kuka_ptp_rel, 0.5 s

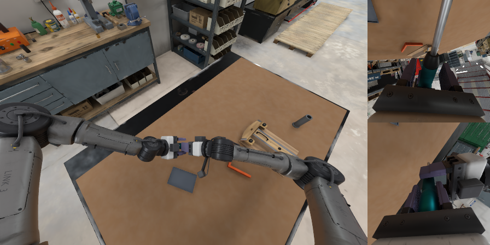R joints 51 40 -75 127 46 -49 74, 414 -15 225, 30 71 -63, -30 70 65, 34. L joints 92 31 -127 122 9 -24 47, 425 10 201, 29 -71 -64, 92 2 40, 52. Torso joints 396. Base. Head 0 60. Camera 227 0 768, 50 0 -87, 0 -100 0

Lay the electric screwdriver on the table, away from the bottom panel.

R: GRIP(0.0)
L: PTP_REL {A1 -0.49, A2 -0.18, A3 0.16, A4 -0.36, A5 -0.19, A6 -0.04, A7 -0.06}
